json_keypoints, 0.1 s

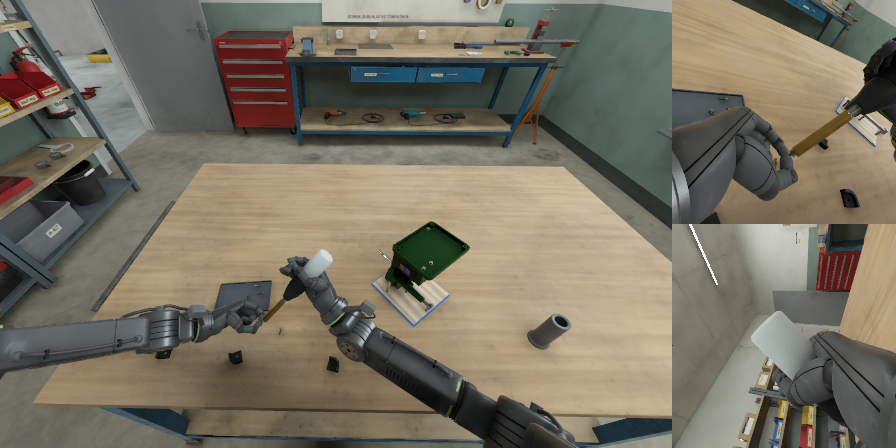R 456 92 245, -3 74 68, 98 14 -11, 0, tips 15 45 98, 18 47 105, 4 35 100, -11 44 104, -24 55 92. L 412 169 86, -18 -87 -46, -95 3 32, 0, tips 15 -33 90, 16 -45 91, 6 -38 54, -9 -36 48, -19 -35 44. Base. Camera 136 2 669, 72 0 -69, 0 -100 0
{"right": {"points": [460.0, 3.8, 163.7, 446.1, 90.7, 246.0, 465.8, 93.5, 243.9], "thumb": [14.9, 44.6, 97.9], "index": [17.9, 46.8, 105.2], "middle": [4.1, 35.2, 100.2], "ring": [-11.0, 43.8, 104.2], "little": [-23.6, 54.6, 92.3]}, "left": {"points": [434.0, 273.4, 140.2, 402.6, 169.1, 88.8, 421.5, 168.5, 82.4], "thumb": [15.3, -33.3, 90.0], "index": [15.8, -44.7, 90.8], "middle": [5.7, -37.6, 54.1], "ring": [-8.9, -35.9, 48.0], "little": [-18.6, -35.0, 43.7]}, "base": [0.0, 0.0, 0.000]}

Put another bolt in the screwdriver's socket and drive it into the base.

{"right": {"points": [459.8, 3.8, 164.9, 446.0, 90.9, 246.9, 465.6, 93.7, 244.8], "thumb": [23.0, 72.6, 74.0], "index": [16.1, 16.7, 87.2], "middle": [4.1, 34.7, 100.0], "ring": [-11.0, 41.6, 103.2], "little": [-23.4, 53.1, 92.2]}, "left": {"points": [433.0, 272.4, 140.7, 401.6, 168.2, 89.3, 420.5, 167.6, 82.8], "thumb": [15.9, -37.2, 88.0], "index": [16.8, -41.8, 88.7], "middle": [5.7, -37.5, 53.3], "ring": [-8.9, -36.0, 47.9], "little": [-17.7, -34.2, 43.5]}}
